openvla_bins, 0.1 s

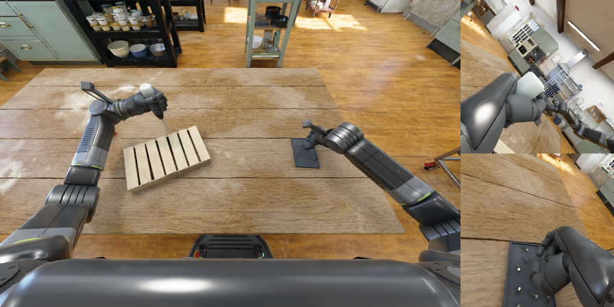R 326 -41 660, -16 45 88, 46 -75 47, 2, tips 17 34 106, 18 60 108, 6 44 74, -10 40 66, -21 39 60. L -209 -158 488, 86 38 -33, -48 81 -34, 0, tips 36 -63 103, 20 -35 71, 5 -34 71, -9 -29 67, -21 -28 66. Base. Head 0 53. Camera 1323, 0 -53 -85

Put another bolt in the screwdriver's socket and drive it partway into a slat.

128 128 128 128 128 128 6 128 128 128 128 128 128 128 128 128 128 128 128 128 128 128 128 129 129 128 128 128 0 128 128 128 128 128 128 128 128 128 128 128 128 128 128 128 128 128 128 128 128
